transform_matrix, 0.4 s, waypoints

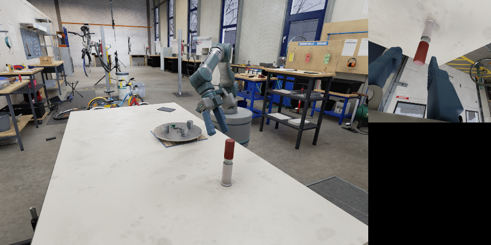R 475 629 217, -16 61 -78, -97 -26 -1, 60. Base. Camera 941 1300 530, -37 -87 -33, -92 39 1
matrix: 0.206 -0.966 -0.158 0.475 -0.752 -0.259 0.607 0.629 -0.627 -0.006 -0.779 0.217; gripper: 0.060
base: 0.000 0.000 0.000

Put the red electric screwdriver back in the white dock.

done
